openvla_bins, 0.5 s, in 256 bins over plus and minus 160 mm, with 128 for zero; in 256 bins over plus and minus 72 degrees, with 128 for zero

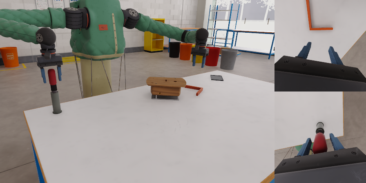R -430 -61 1013, 0 94 34, -84 19 -51, 62. L 434 -187 1419, -1 94 34, -70 -25 67, 59. Camera 477, 1 -94 -34

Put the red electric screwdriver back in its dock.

129 74 109 128 128 128 143 128 128 128 128 128 128 138
